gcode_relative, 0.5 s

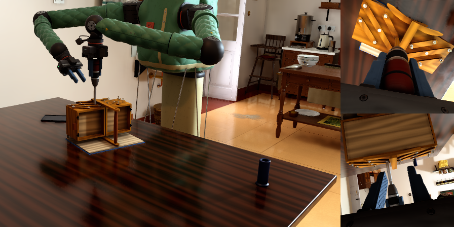R 673 -46 238, 8 83 -56, -99 10 0, 33. L 737 130 301, 1 -1 -100, -100 0 -1, 35. Camera 1955 1449 631, -78 -57 -27, -60 80 5

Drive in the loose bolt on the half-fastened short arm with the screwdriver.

T2 G91 G1 X0.1 Y-0.2 Z-0.4 A0.0 B0.0 C0.0 S25.4
